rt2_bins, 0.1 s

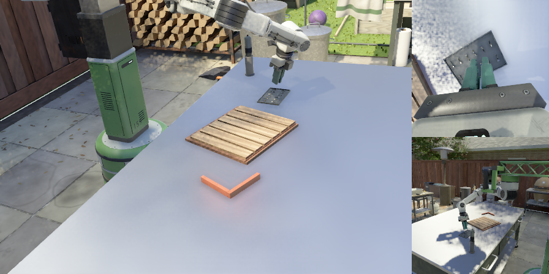R 691 98 831, -29 10 -95, 36 93 -1, 10. Base. Camera 1254 -1514 1559, -44 75 -50, 89 45 -10

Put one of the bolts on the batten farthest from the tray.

0 129 130 129 134 144 142 227 128 128 128
